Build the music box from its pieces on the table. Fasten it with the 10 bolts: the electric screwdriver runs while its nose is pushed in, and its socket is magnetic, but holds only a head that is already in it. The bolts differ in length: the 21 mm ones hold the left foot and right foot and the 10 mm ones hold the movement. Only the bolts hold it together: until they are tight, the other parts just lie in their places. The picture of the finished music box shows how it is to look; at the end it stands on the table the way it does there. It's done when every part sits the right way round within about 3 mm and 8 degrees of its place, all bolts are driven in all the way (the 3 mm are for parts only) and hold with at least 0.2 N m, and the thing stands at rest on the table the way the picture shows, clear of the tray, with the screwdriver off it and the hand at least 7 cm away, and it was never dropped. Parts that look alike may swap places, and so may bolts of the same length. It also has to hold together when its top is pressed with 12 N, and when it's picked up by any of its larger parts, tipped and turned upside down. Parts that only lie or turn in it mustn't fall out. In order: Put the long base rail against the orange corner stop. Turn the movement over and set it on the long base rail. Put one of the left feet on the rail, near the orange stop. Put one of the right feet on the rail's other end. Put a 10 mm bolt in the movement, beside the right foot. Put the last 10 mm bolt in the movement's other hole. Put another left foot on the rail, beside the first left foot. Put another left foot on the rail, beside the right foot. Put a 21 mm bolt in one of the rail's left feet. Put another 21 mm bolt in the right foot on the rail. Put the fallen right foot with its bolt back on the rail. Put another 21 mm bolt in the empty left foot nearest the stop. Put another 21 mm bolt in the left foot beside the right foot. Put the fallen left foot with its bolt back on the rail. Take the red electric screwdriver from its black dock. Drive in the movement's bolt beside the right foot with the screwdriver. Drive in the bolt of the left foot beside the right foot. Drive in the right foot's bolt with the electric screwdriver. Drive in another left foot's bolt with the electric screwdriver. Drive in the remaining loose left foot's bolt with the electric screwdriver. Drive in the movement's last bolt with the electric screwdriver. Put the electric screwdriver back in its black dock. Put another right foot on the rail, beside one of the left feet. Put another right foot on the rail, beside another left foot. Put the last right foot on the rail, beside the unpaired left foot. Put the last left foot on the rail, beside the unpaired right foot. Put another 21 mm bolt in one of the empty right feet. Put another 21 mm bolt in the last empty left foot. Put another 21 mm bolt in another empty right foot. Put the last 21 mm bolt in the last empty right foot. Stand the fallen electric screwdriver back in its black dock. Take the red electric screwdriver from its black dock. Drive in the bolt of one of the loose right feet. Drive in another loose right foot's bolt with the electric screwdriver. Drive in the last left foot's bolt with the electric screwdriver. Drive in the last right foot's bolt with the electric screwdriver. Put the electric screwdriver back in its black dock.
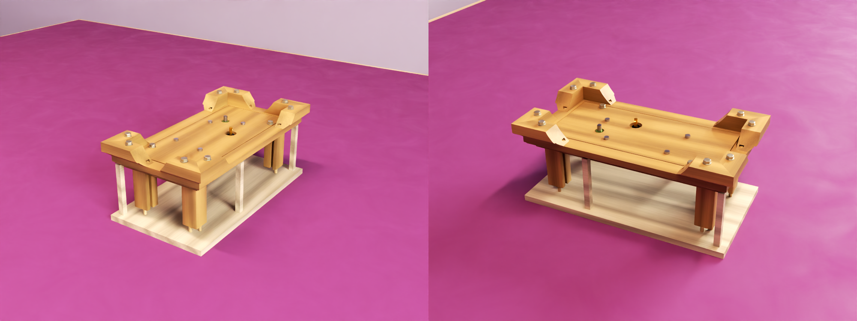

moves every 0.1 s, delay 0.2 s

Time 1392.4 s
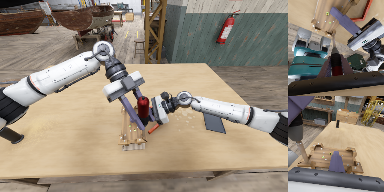C543 R487606322411545492491500600000e607562286 L506575297550569448573498569036e411546291

hold
hold
hold
hold
hold
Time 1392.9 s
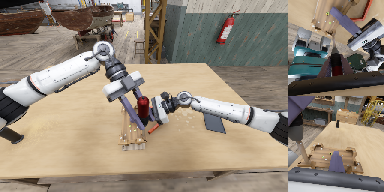C543 R487606322411545492491500600000e607562286 L506575297550569448573499569036e411546291

hold
Le499495501
hold
hold
L499504501
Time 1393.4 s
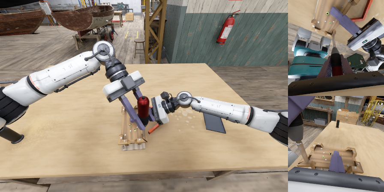C543 R487606322411545492491500600000e607562286 L506575297550569448573499569036e411545291

L500503501
L500501501
L500500501
L500500500
L500500500
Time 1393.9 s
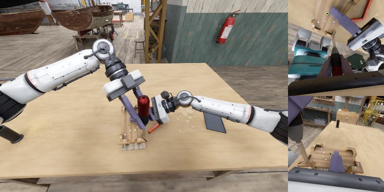C543 R480612322411545492491500600000e600568284 L499580296550569448573499568036e404551292

L500500500
L500500501
L500499501
hold
hold
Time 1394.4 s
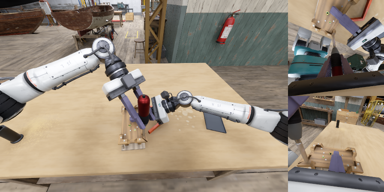C543 R480612322411545492491500600000e600568284 L499580296549570448573499568036e404550292

hold
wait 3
L500498500
hold
L499498501
L498499502
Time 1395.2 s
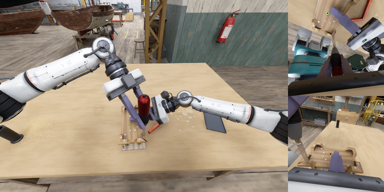C544 R480612322411545492491500600000e600568284 L499580296549570448573499568036e404550291

L499500502
L500501501
L500501500
hold
hold
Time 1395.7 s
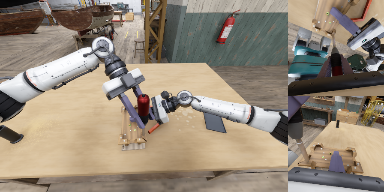C544 R480612322411545492491500600000e600568284 L499580296549570448573499568036e404550291

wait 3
L500499500
L500498500
L499497501
hold
L500500501
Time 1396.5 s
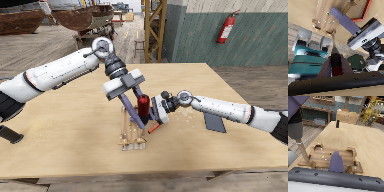C544 R480612322411545492491500600000e600568284 L499580296549570448573499568036e404550291

L500502500
hold
hold
hold
hold
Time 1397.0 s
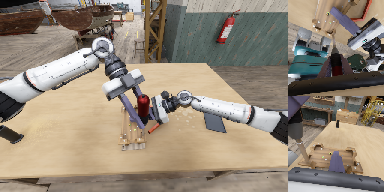C544 R480612322411545492491500600000e600568284 L499580296549570448573499568036e404550291

hold
hold
L500499501
L500498501
hold
L500498501
hold
L500501501
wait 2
